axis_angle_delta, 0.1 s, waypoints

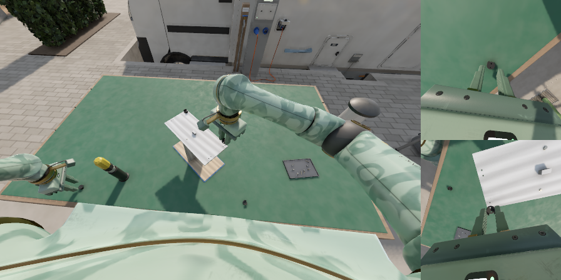R 401 -19 245, 1 0 -100, 67 74 0, 19. L 227 624 44, 0 0 -100, -88 -47 0, 28. Base. Head 5 57. Camera 113 7 674, 54 5 -84, 9 -100 0

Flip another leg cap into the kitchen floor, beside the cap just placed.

right position: -0.1 0.0 -2.6; rotation: 0.04 -0.07 -1.00 0.5; gripper: 0.0
left position: 0.1 -0.2 -2.2; rotation: 0.92 -0.17 -0.36 0.2
head: 0.3 0.0
